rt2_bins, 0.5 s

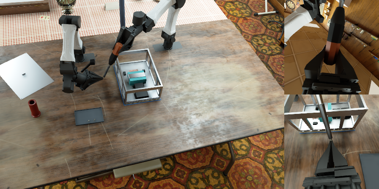R 345 -217 869, 3 81 -59, 99 5 12, 2. L 324 -126 1043, 66 -75 7, 75 64 -19, 34. Camera 1401 -410 2071, -58 25 -78, 29 95 9

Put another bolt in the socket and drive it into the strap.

0 128 128 131 127 128 128 255 128 128 129 126 127 128 174
